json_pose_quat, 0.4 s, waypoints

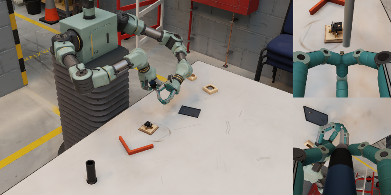R 477 -3 223, 4 48 -88, -100 -5 -8, 24, tips 0 -21 145, 17 9 144, -17 10 145. L 488 60 90, 0 -88 -47, -86 -24 45, 0, tips 0 7 133, 7 -4 133, -6 -3 133. Base. Camera 1404 -1257 1204, -51 65 -56, 78 62 2
{"right": {"position": [0.477, -0.003, 0.223], "rotation": [0.196, -0.710, 0.660, 0.151], "gripper": 0.024, "thumb": [0.000, -0.021, 0.145], "index": [0.017, 0.009, 0.144], "middle": [-0.017, 0.010, 0.145]}, "left": {"position": [0.488, 0.060, 0.090], "rotation": [0.449, 0.743, -0.425, 0.255], "gripper": 0.000, "thumb": [0.000, 0.007, 0.133], "index": [0.007, -0.004, 0.133], "middle": [-0.006, -0.003, 0.133]}, "base": [0.000, 0.000, 0.000]}

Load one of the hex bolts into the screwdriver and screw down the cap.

{"right": {"gripper": 0.009, "thumb": [-0.001, -0.003, 0.136], "index": [-0.003, -0.002, 0.131], "middle": [0.007, -0.008, 0.128]}, "left": {"position": [0.485, 0.060, 0.096], "rotation": [0.446, 0.745, -0.427, 0.253], "gripper": 0.001, "thumb": [0.000, 0.003, 0.130], "index": [0.001, 0.000, 0.129], "middle": [0.001, 0.000, 0.129]}, "base": [0.000, 0.001, 0.000]}
